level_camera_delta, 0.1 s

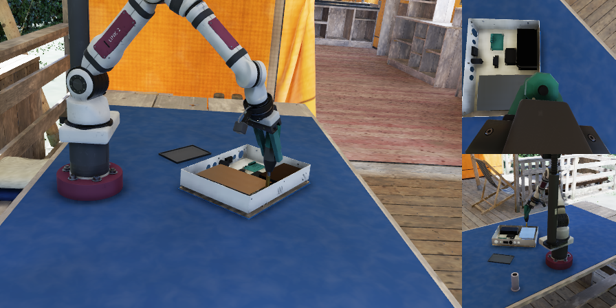R 135 412 1114, 32 89 34, 73 0 -68, 34. Camera 557, 3 35 94, 100 -8 0

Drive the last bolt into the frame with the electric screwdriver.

R500500500500500500466
